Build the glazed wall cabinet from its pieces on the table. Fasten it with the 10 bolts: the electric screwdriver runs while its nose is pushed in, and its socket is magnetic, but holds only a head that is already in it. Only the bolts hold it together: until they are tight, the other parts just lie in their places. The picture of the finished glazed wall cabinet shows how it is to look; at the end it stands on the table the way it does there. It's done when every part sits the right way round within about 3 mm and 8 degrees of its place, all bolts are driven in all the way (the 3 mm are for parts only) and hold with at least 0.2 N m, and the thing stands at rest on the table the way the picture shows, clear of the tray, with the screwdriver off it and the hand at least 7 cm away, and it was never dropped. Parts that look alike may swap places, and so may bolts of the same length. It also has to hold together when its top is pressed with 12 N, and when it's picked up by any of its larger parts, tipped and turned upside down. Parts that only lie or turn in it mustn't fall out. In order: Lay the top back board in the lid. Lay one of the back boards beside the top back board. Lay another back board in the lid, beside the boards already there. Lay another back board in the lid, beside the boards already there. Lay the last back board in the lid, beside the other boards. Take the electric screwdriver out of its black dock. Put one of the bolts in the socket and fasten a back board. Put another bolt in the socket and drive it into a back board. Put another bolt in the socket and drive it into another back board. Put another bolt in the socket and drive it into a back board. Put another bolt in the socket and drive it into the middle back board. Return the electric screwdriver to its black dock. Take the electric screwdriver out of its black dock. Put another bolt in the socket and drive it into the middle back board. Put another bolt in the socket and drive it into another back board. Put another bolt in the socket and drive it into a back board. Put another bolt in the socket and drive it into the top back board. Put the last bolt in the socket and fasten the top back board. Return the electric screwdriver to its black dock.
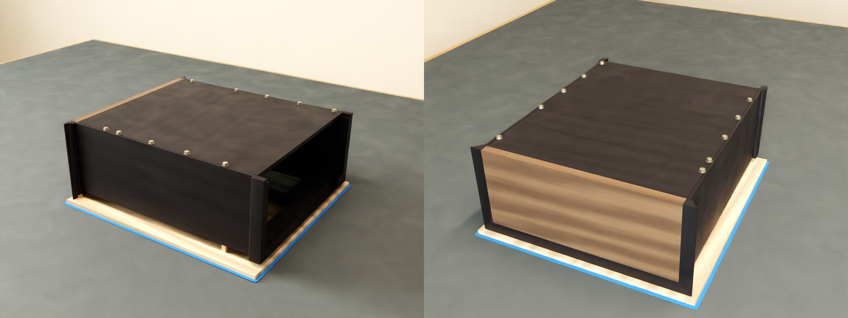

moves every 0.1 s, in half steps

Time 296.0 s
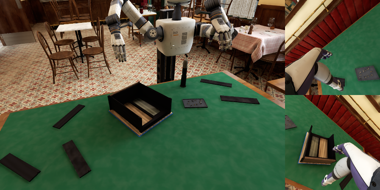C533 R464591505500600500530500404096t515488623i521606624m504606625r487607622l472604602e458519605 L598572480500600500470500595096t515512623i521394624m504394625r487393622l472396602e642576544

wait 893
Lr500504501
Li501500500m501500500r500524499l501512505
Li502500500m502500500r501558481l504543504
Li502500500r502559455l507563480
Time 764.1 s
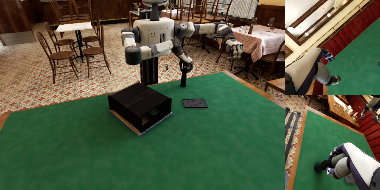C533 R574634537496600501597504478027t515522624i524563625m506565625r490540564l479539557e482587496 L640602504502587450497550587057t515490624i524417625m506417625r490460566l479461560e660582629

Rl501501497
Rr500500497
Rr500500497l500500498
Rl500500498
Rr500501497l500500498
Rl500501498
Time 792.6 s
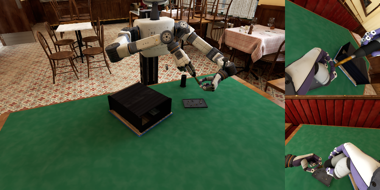C533 R564600467554581522515516402026t515522624i524562626m506564626r490543556l478542551e455581496 L581630474406526519512473595000t518461606i519448608m507456565r490458557l479459552e638619570

R500498500508510502500 L500496500495500482500
R502498501500498500500 L500498500500504494500
R500498500490484497500 L499500498505506504500
R500500500485478495500 L496502499507508511500
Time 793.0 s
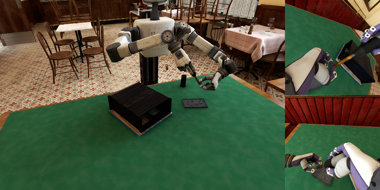C533 R564600467554581522514517402026t515522624i524562626m506564626r490543556l478542551e456582496 L581630474409535521512472595000t518461606i519448608m507456565r490458557l479459552e639616569

L498500499505506510500
R499498502500500500500 L499498502501500504500
R499498502506508502500t502525493 L501498502498496501500
L501498502498496499500
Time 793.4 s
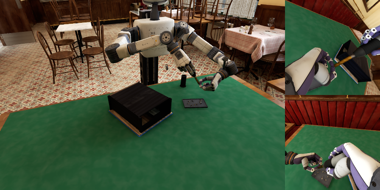C533 R564600467554581522518514403026t515522624i524562626m506564626r490543556l478542551e455582496 L581630474408531523514472595000t518461606i519448608m507456565r490458557l479459552e638617568

R500498500
hold
hold
hold
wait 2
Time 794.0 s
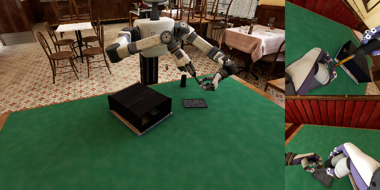C533 R564600466554581522517515403026t515522624i524562626m506564626r490543556l478542551e455582496 L581630474407531522513472595000t518461606i519448608m507456565r490458557l479459552e638617569

hold
L500502500t500498499i500503498l500500501
L502502501m500500501r500500501
L504506501l500501501
L504506501t500499499m500500502r500500502l500501501
L504506501l500501502
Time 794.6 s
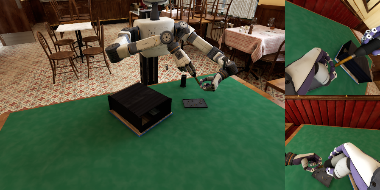C533 R564600467554581522517515403026t515522624i524562626m506564626r490543556l478542551e455582496 L581631474407531522513472595000t518461606i519448608m507456566r490458558l478459553e638618569

Lm500500502
Li500502499r500501501
Lt500498500m500500502
hold
Lr500500501
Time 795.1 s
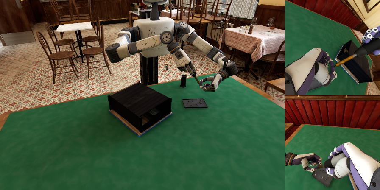C533 R564600467554581522517515403026t515522624i524562626m506564626r490543556l478542551e455582496 L582631474407531522513472595000t518461607i519448608m507456568r490459560l478460555e638618569

Ll501500501
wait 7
Rt501525493
hold
hold
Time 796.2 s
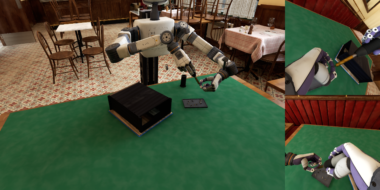C533 R564600467554581522517515403026t514522624i524562626m506564626r490543556l478542551e455582496 L582631474407531522513472595000t518461607i519448608m507456568r490459561l479460555e638618569

Rt502525493
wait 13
Rm499487495
hold
hold
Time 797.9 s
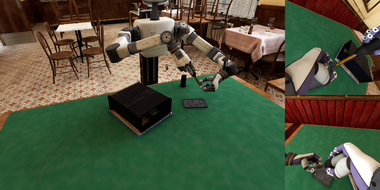C533 R564600467554581522517515403026t514522624i524562626m505564626r490543556l478542551e455582496 L582631474407531522513472595000t518461607i519448608m507456568r490459561l479460555e638618569

hold
hold
hold
hold
hold
Lt499498499
hold
hold
hold
hold
hold
Lt501499499
hold
hold
Lt500498499
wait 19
Rt501525493
hold
hold
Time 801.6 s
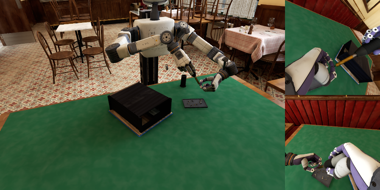C533 R564600467554581522517515403026t514522624i524562626m505564626r490543556l478542551e455582496 L582631474407531522513472595000t517461606i519448608m507456568r490459561l479460555e638618569

hold
hold
hold
hold
hold
hold
hold
Rm500487494
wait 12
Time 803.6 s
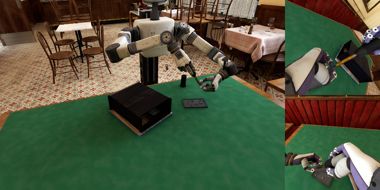C533 R564600467554581522517515403026t514522624i524562626m505564626r490543556l478542551e455582496 L582631474407531522513472595000t517461606i519448608m507456568r490459561l479460555e638618569

hold
hold
hold
hold
Lt501497499
hold
Lt501498499
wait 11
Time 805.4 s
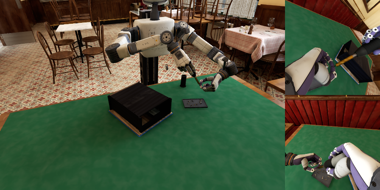C533 R564600466554581522517515403026t514522624i524562626m505564626r490543556l478542551e455582496 L582631474407531522513472595000t518461607i519448608m507456568r490459561l479460555e638618569

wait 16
Lt500498499
hold
hold
hold
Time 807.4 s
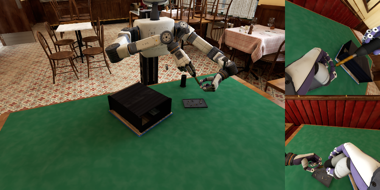C533 R564600466554581522517515403026t514522624i524562626m505564626r490543556l478542551e455582496 L582631474407531522513472595000t518461607i519448608m507456568r490459561l479460555e638618569

hold
hold
hold
hold
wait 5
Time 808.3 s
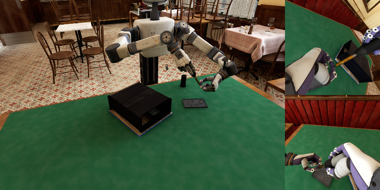C533 R564600466554581522517515403026t514522624i524562626m505564626r490543556l478542551e455582496 L582631474407531522513472595000t518461607i519448608m507456568r490459561l479460555e638618569

hold
hold
Rt502525493m501487494
hold
hold
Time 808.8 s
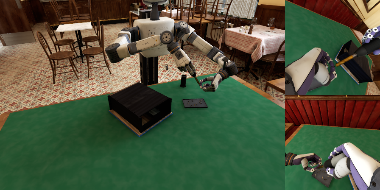C533 R564600466554581522517515403026t514522624i524562626m507564626r490543556l478542551e455582496 L582631474407531522513472595000t518461607i519448608m507456568r490459561l479460555e638618569

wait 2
Lt500499499i500501499
Lt500501500i500499500
Lt500503500i500498500
Lt500505500i499495500
Lt500504500i499493500m500500502r500500501l500500501
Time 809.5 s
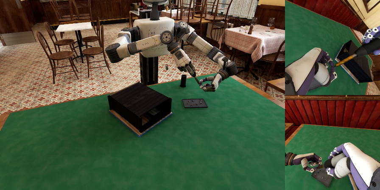C533 R564600467554581522517515403026t514522624i524562626m507564626r490543556l478542551e455582496 L582631474407531522513472595000t518464606i519446608m507456569r490459561l479460555e638618569

Lt500502500r500500502l500500502
Rt503525493 Lm499500502r500501503l500501503
Lm499500502r500501503
R498494499 L503508503499502498500m500500502r500500502
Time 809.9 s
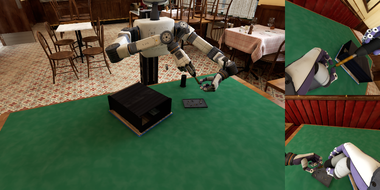C533 R564600467554581522517515403026t514522624i524562626m507564626r490543556l478542551e455582496 L582631474407531522513472595003t518466606i518441608m506456571r490460564l479461558e638618569

R494490498 L511522505497504495500m500500502r500500502l500500501
R489484496 L511528505497510489500m500500502
R485484493499500502500 L503522505493518481500
R480486492498500506500 L493516502491526476500
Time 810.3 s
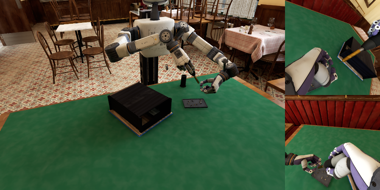C533 R563598466554582522517515403026t514522624i524562626m507564626r490543556l478542551e454581496 L583636475412538527517473595003t518466606i518440608m506456573r490460566l479461559e637617568

R474490490496502511500 L491516501489528474500m500500501
R470492489495502515500e491474501 L493518502487528473500
R469492491493502517500 L493516502487526475500
R469492491492502519500 L493516502484526476500
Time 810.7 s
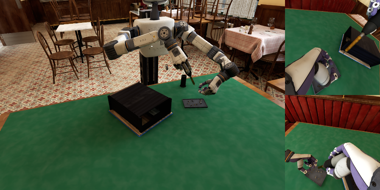C533 R557597463546587518514513402026t514522624i524562626m507564626r490543556l478542551e452577496 L582640476426555539531477592003t518466606i518440608m506456574r490460566l479461559e634613561

R469496491494502519500 L493518504484526476500
R468494488495504517500 L493518504482526476500
R466494488495504517500t503525493 L493518504482526478500
R466492488495502517500 L492516506481528480500
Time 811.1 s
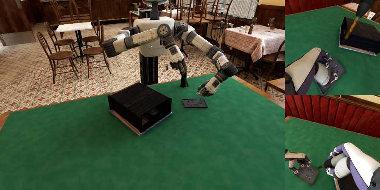C533 R550597461535592514511511401026t514522624i524562626m507564626r490543556l478542551e451574497 L582644477444571543544481588003t518466606i518440608m506456574r490460566l479461559e632611558

R468492488494502519500 L492516506481528480500
R470494489494502519500 L492518506479526481500
R470494489495502517500 L494518506478526483500
R470494489495502517500 L496518507477526485500e504496499
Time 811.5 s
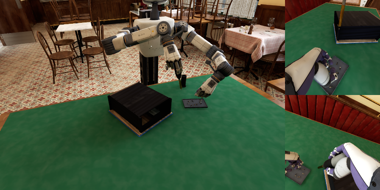C533 R543596458524597510508508401026t515522624i524562626m507564626r490543556l478542551e451570497 L581648478462583541558487581003t518466606i518440608m506456574r490460566l479461559e631611556

R470494489495502517500 L494518506477526485500
R470494489494502519500e499480504 L494518506476526484500
R470496489494502519500 L492518506475526486500
R470496489495502517500 L493520508474526488500
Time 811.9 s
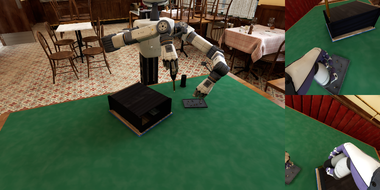C533 R537596456511599506506505400026t515522624i524562626m507564626r490543556l478542551e451567497 L580653479478592532571492570003t518466606i518440608m506456574r490460566l479461559e632612557

R471496487495504515500 L493520508474526490500
R476502490496502513500 L495522509474526490500
R483510495499502510500 L493524508473526492500
R492514498 L495530509481520494500
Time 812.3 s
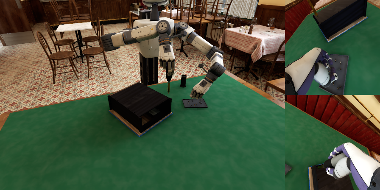C533 R531596454503600503504503400026t515522624i524562626m507564626r490543556l478542551e450566498 L579657480490598517582499557003t518466606i518440608m506456574r490460566l479461559e633614559

R498514499499500502500 L498536506490512497500
R499510502 L499530502496504499500e496506505
L500516500
hold
